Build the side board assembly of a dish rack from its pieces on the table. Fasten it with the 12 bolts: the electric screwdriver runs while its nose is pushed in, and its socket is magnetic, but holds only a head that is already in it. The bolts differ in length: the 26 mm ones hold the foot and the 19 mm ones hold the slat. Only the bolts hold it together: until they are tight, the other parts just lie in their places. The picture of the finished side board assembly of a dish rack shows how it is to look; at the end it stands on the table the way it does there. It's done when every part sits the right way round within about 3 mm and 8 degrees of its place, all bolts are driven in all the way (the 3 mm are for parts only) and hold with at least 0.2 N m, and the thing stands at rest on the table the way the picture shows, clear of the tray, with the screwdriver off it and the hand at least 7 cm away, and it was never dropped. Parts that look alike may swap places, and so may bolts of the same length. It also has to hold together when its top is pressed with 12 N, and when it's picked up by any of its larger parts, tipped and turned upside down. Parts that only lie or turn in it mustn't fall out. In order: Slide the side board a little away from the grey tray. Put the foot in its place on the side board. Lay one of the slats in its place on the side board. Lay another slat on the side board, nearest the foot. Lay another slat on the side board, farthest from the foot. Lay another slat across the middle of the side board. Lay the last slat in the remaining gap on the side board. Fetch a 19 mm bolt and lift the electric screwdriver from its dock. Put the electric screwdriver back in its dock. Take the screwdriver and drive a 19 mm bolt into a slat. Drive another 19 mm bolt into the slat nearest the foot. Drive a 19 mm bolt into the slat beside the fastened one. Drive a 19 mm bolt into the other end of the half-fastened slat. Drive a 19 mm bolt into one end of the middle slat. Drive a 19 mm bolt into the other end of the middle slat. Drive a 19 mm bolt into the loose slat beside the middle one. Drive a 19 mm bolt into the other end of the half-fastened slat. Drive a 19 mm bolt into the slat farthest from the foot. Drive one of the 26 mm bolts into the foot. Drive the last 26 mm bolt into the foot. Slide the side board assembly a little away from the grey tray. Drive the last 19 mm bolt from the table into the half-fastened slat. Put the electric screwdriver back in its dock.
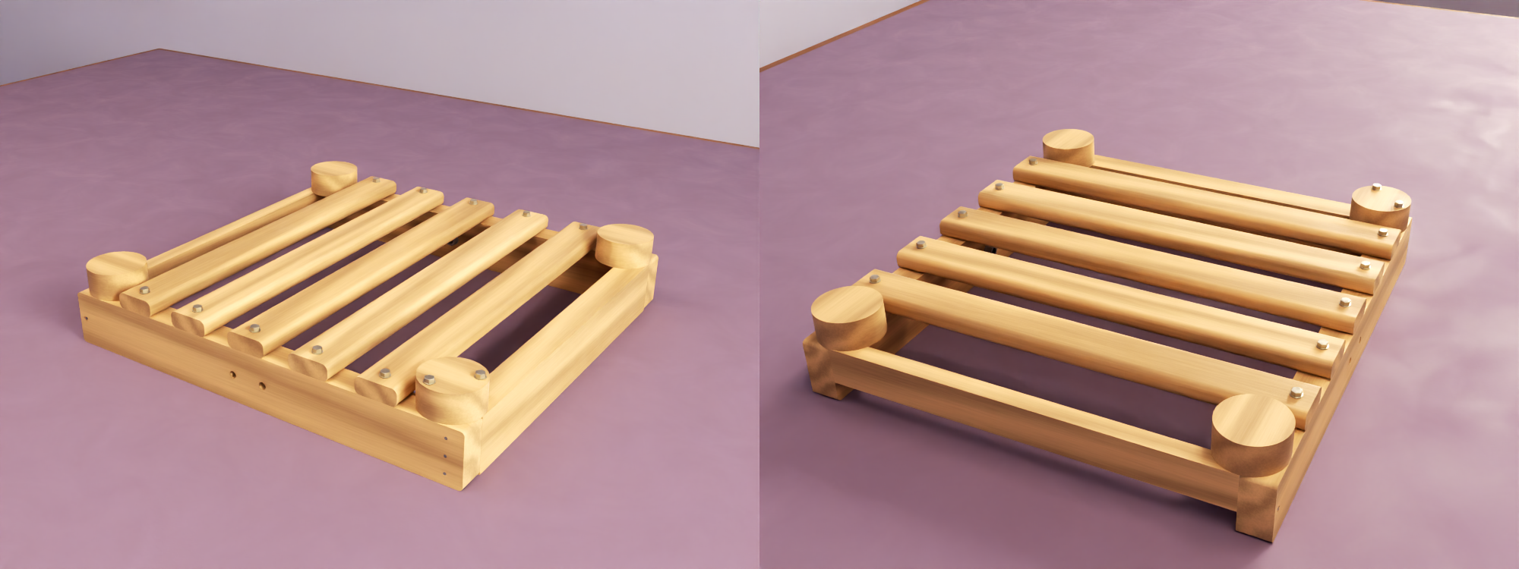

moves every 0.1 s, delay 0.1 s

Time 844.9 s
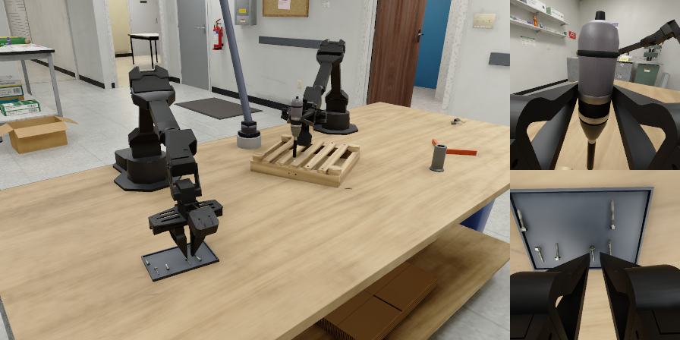C523 R464628427501600499585500552012 L531581543462489408407501538035

hold
hold
hold
R501495497
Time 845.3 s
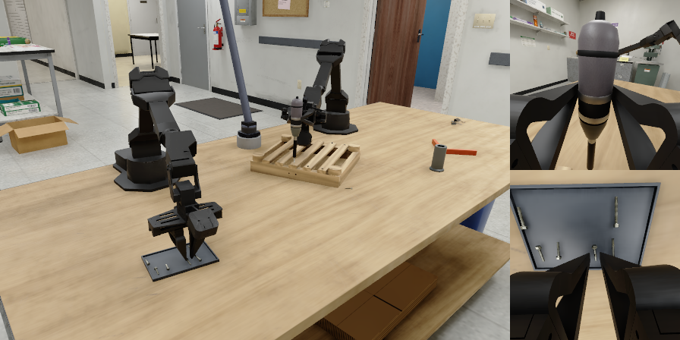C523 R464628426500600498585500552012 L531581543462489408407501538035

hold
hold
hold
hold
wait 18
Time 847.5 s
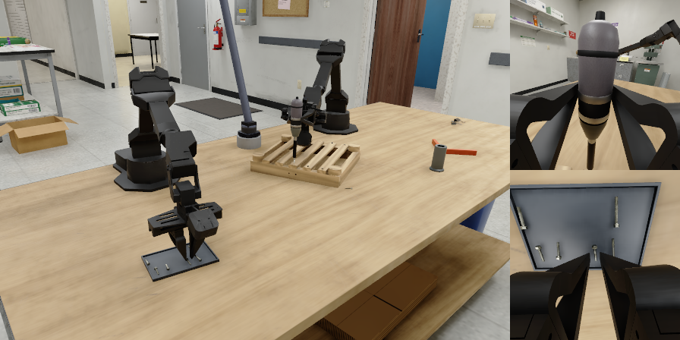C523 R464628426500600498585501552012 L531582543462489408407501538035

hold
hold
hold
hold
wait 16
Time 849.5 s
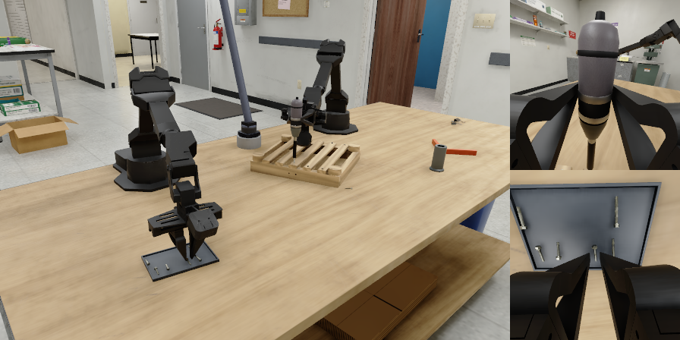C523 R464629426500600498585501552012 L531582543462489408407501538035

hold
hold
hold
hold
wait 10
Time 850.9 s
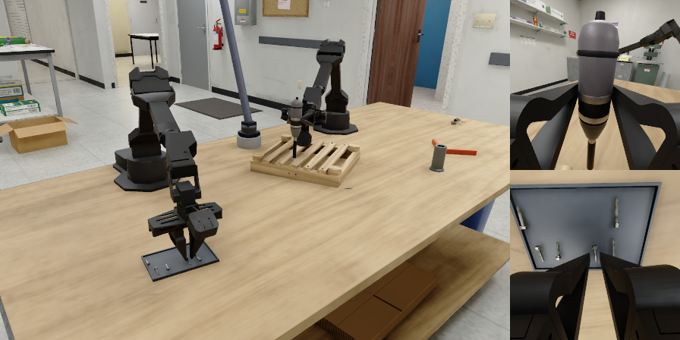C523 R464629426500600498585501552012 L531582543462489408407501538035

hold
hold
hold
hold
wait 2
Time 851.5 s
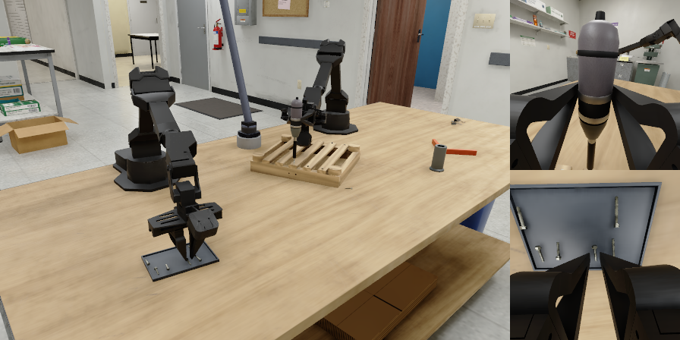C523 R464629426500600498585501552012 L531582543462489408407501538035

hold
hold
hold
hold
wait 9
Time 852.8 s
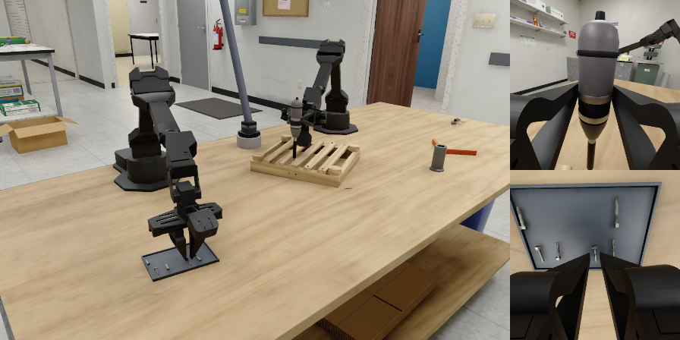C523 R464629426500600498585501552012 L531582543462490408407501538035

hold
hold
hold
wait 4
R501495497 L499478502
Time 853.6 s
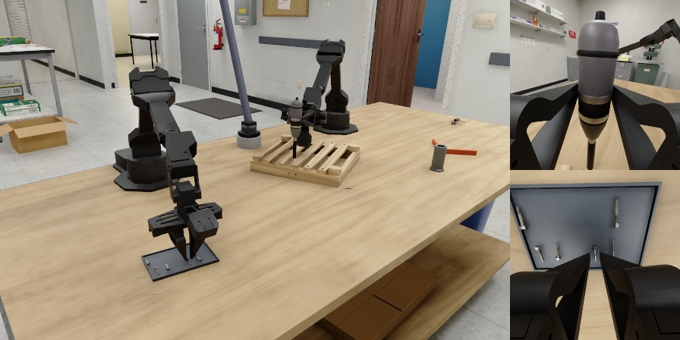C523 R464629426500600498585501552012 L531582543462490408407501538035

R502499497499499499500 L500465504494500503500
R503502497499498499500 L500457506
R503503497 L500455506
R503502497499498499500 L499463505495501502500
R503500497 L499481503497501501500
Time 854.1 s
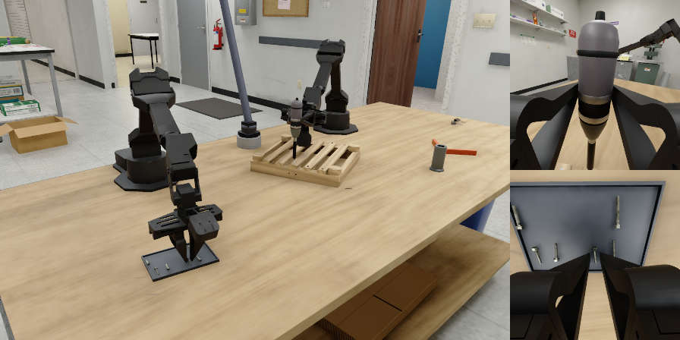C523 R464630426500600499585500553012 L531582543462491408407500538035

R503500497 L499495501499501500500
R503498497499499499488 L500497501
hold
L501495500499500501500
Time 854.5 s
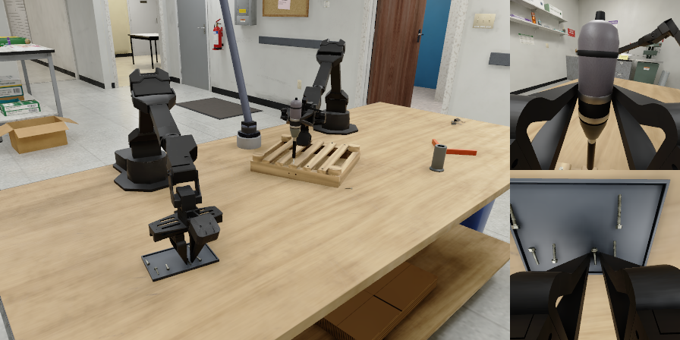C523 R464631426500600499584500554005 L531583543462491408408501539035

hold
hold
hold
hold
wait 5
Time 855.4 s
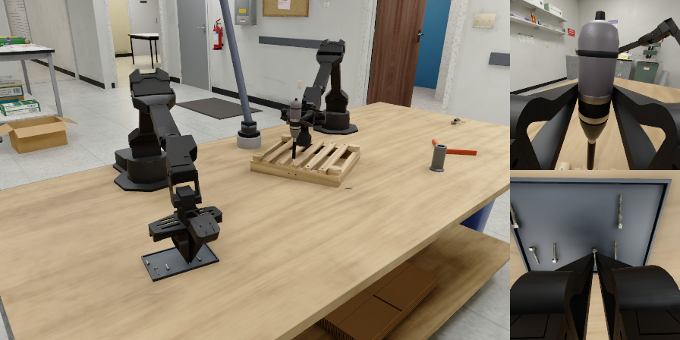C523 R464631426500600499584500554002 L531583543462491408408500539035

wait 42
L501492500498500501500
L501488500497499501500
L501487500496499501500
L500489499
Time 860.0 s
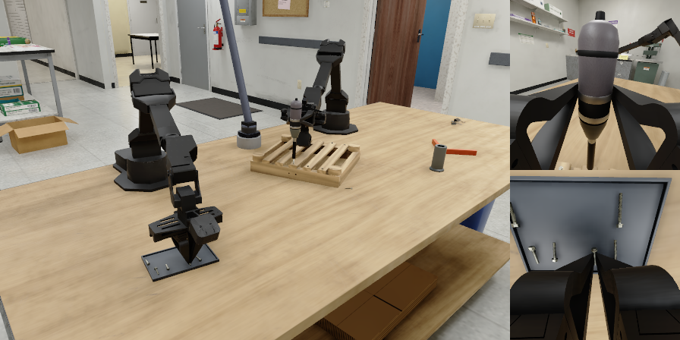C523 R464631426500600499584500554002 L531583543462491408408500538035

L499491500
L499491500497500501500
hold
hold
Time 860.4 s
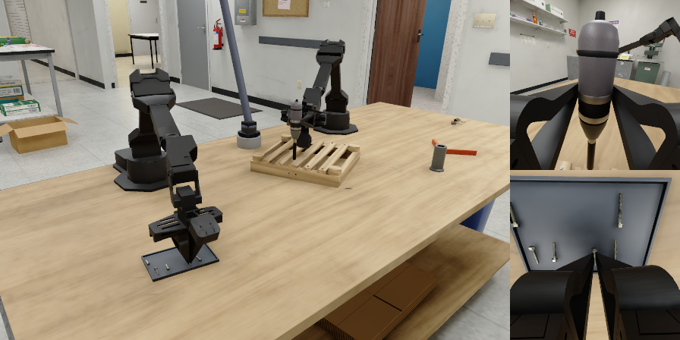C523 R464631426500600499584500554002 L531584543462491408407500538035

hold
hold
hold
hold
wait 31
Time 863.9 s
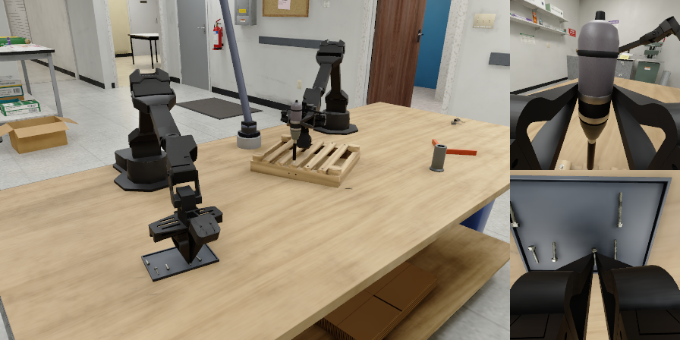C523 R464631426500600499584500554002 L531584543462491408407500538035

hold
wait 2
L499488500
L499491500
L498493499497501501500
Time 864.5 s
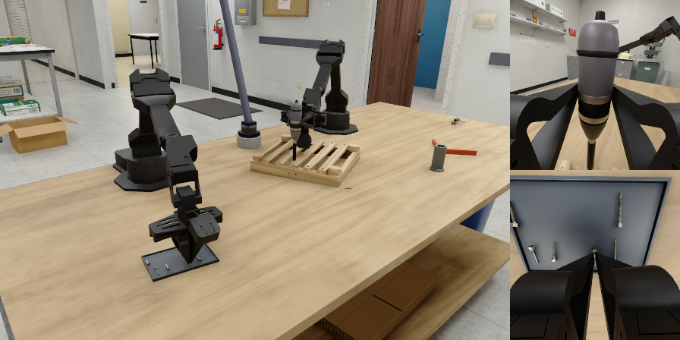C523 R464631426500600499584500554002 L531585543462491408407501538035

L498494499
L498493499
L499490499497500501500
hold
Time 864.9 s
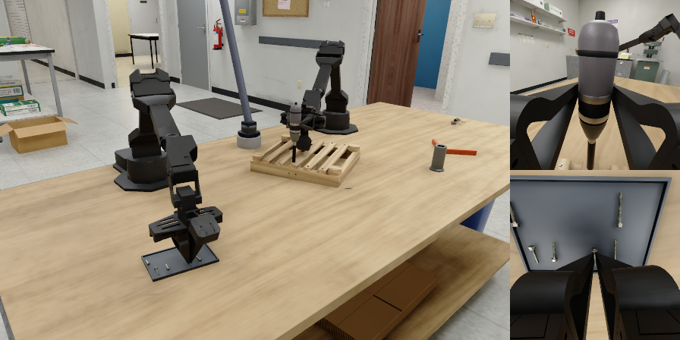C523 R464631426500600499584500554002 L531586543462491408408501538035

L500490499498500502500
L500491499
L500492499498500501500
hold
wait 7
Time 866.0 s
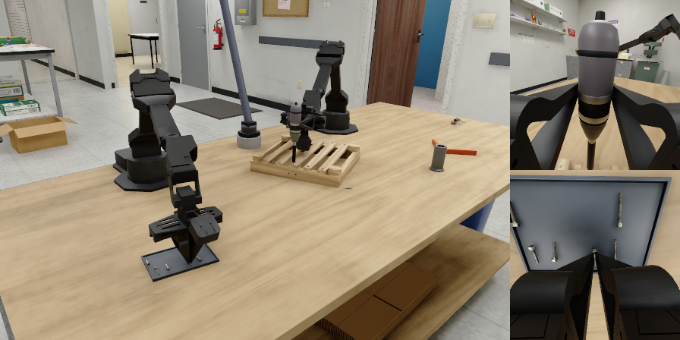C523 R464631426500600499584500554002 L531586543462491408408501538035

hold
hold
L500493499
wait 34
R503487497498500498500 L500496499499500500500
R503469494495500498500 L500501499500500500500
R505456495494500497500 L500503499501500500500
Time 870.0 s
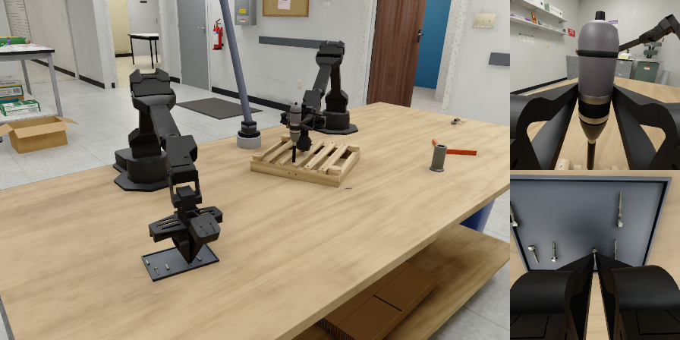C523 R464631426500600499584500554002 L531586543462491408408501538035

R508447497493501496500 L500504499
R517443503493502492500 L500505499
R528447511494503488500 L500505499502500499500
R541454522497505485500 L500506499
